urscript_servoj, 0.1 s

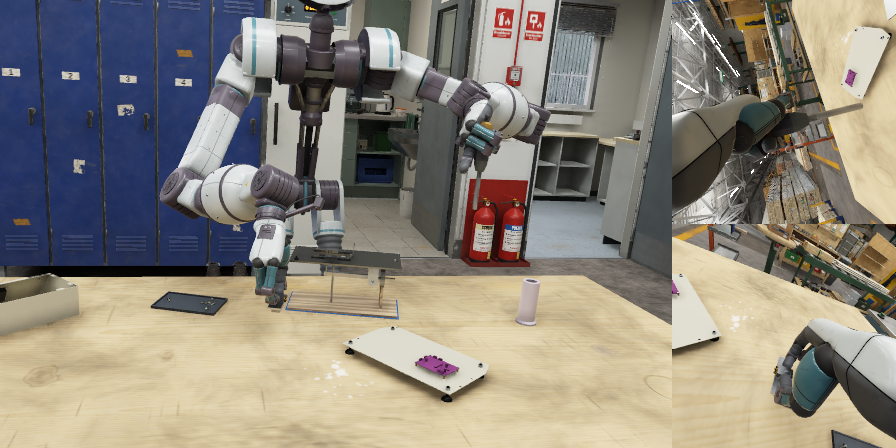R joints 46 23 -31 93 8 -79 55, 790 -184 68, 5 11 -99, 92 -40 0, 3, tips 24 41 132, 27 73 135, 9 56 79. L joints 69 62 -54 120 16 -53 -9, 779 305 391, 77 49 -41, -56 82 -6, 0, tips 85 -118 98, 31 -40 86, 8 -44 69. Torso joints 518. Base. Camera 1966 -312 532, -95 20 -24, 19 98 6
servoj([0.7982, 0.4062, -0.5331, 1.6311, 0.1384, -1.3779, 0.9660]) # right
rq_move(248) # right
set_thumb([0.024, 0.041, 0.132]) # right
set_index([0.027, 0.073, 0.135]) # right
set_middle([0.009, 0.056, 0.079]) # right
servoj([1.2119, 1.0789, -0.9472, 2.1019, 0.2742, -0.9167, -0.1524]) # left
rq_move(255) # left
set_thumb([0.085, -0.118, 0.098]) # left
set_index([0.031, -0.040, 0.086]) # left
set_middle([0.008, -0.044, 0.069]) # left
set_torso([0.518])
set_base([0.000, 0.000, 0.0000])

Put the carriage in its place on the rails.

servoj([0.8134, 0.4123, -0.5377, 1.7326, 0.1534, -1.4853, 0.9743]) # right
rq_move(255) # right
set_thumb([0.025, 0.048, 0.129]) # right
set_index([0.029, 0.063, 0.130]) # right
servoj([1.2141, 1.0792, -0.9471, 2.1022, 0.2821, -0.9189, -0.1534]) # left
set_thumb([0.083, -0.118, 0.098]) # left
set_index([0.031, -0.041, 0.080]) # left
set_middle([0.007, -0.049, 0.068]) # left
